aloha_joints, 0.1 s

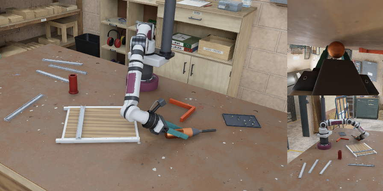R joints -26 80 57 28 98 11, 308 380 18, -63 62 -47, -70 -71 0, 36. Camera 1260 739 690, -77 -44 -46, -52 85 6
[-0.461, 1.392, 0.992, 0.482, 1.717, 0.190, 0.46]

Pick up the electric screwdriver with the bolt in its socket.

[-0.461, 1.392, 0.992, 0.482, 1.717, 0.190, 0.33]
